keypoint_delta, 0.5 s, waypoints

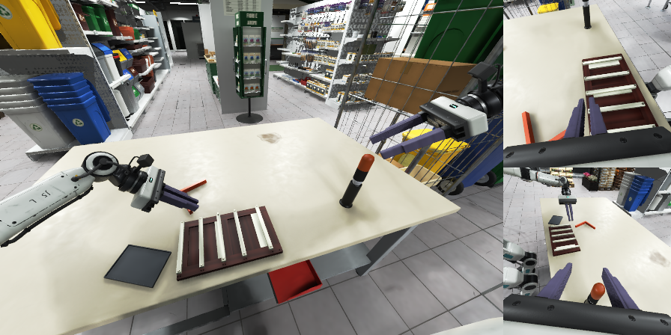R 360 241 408, -75 64 15, 20 0 98, 70. L -189 434 360, 66 73 17, 25 0 -97, 11. Base. Head -16 38. Camera 534, 0 61 79, 100 0 0

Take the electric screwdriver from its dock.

R580534514497500516512501513 L500500500 B500500500 E501500
